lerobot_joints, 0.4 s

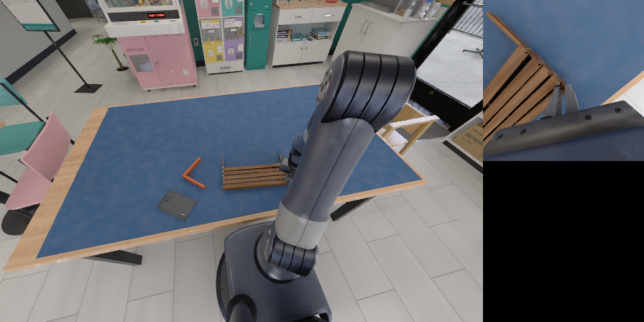R joints 29 29 116 0 34 4, 338 -153 40, 0 0 -100, -55 -84 0, 10. Torso joints 430. Base. Camera 13 138 687, 59 -12 -80, -20 -98 0
{"j1.pos": 29.2, "j2.pos": 29.2, "j3.pos": 116.4, "j4.pos": 0.3, "j5.pos": 33.9, "j6.pos": 3.9, "grip.pos": 9, "t1.pos": 430.0, "forward.pos": 0.0, "left.pos": 0.0, "turn_left.pos": 0.0}

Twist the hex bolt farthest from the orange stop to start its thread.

{"j1.pos": 29.5, "j2.pos": 29.2, "j3.pos": 116.4, "j4.pos": -0.3, "j5.pos": 33.9, "j6.pos": -25.9, "grip.pos": 9, "t1.pos": 430.0, "forward.pos": 0.0, "left.pos": -0.2, "turn_left.pos": 0.0}
